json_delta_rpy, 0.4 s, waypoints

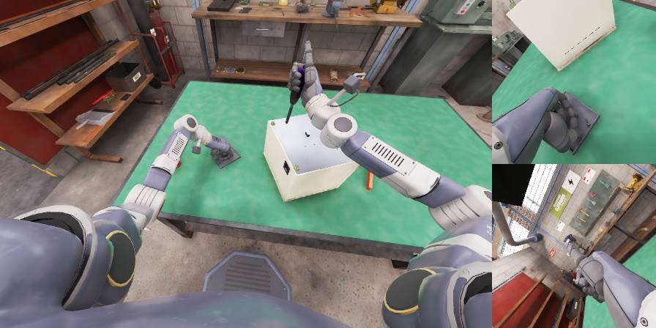R 604 -31 1159, 35 92 17, 92 -37 14, 0, tips 65 95 80, 22 35 63, 6 31 58, -11 28 52, -28 41 70. L 553 171 757, -8 -3 -100, -32 95 -1, 0, tips 18 -40 105, 19 -54 106, 6 -45 63, -10 -43 56, -22 -42 51. Base. Camera 106 8 1380, 57 7 -82, 13 -99 0

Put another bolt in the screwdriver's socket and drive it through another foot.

{"right": {"position": {"x": -0.3, "y": 0.3, "z": 0.4}, "rotation": {"roll": -0.5, "pitch": 0.0, "yaw": -0.1}, "thumb": {"thumb_x": -0.6, "thumb_y": 0.4, "thumb_z": -0.4}, "index": {"index_x": 0.0, "index_y": 0.8, "index_z": -1.9}, "middle": {"middle_x": -0.1, "middle_y": 1.9, "middle_z": -0.4}, "ring": {"ring_x": -0.2, "ring_y": 1.2, "ring_z": -0.7}, "little": {"little_x": 0.0, "little_y": -0.1, "little_z": -1.5}}, "left": {"position": {"x": -0.9, "y": 0.8, "z": 5.5}, "rotation": {"roll": -0.1, "pitch": 0.2, "yaw": -0.3}, "thumb": {"thumb_x": 0.4, "thumb_y": -3.1, "thumb_z": -1.2}, "index": {"index_x": 0.8, "index_y": 3.2, "index_z": -1.0}, "middle": {"middle_x": 0.0, "middle_y": 0.0, "middle_z": 1.5}, "ring": {"ring_x": 0.0, "ring_y": 0.0, "ring_z": 1.0}, "little": {"little_x": 0.4, "little_y": 0.4, "little_z": 0.3}}, "base": {"forward": -0.1, "left": 0.2, "turn_left": 0.0}}
